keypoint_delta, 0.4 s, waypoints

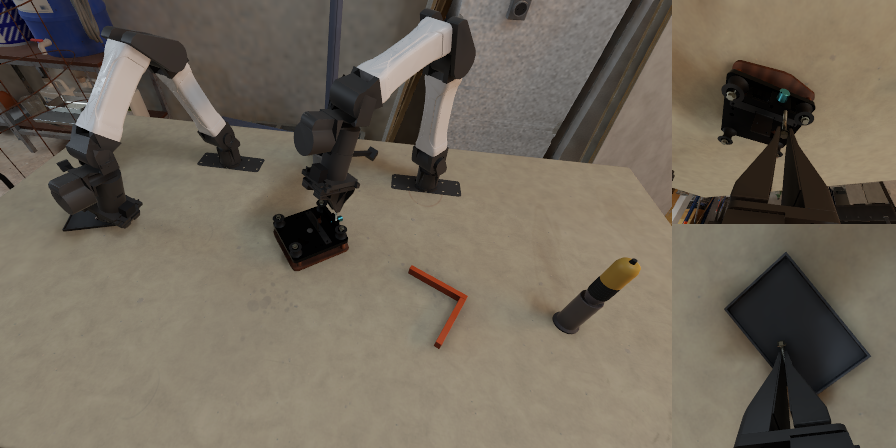R -586 599 585, -34 93 10, 31 2 95, 3. L 9 512 539, -24 95 -19, 64 0 -77, 10. Camera 618, 1 73 69, 100 -1 0

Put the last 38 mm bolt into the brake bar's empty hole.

R501497502507502508505502499 L500502500494500508507500492
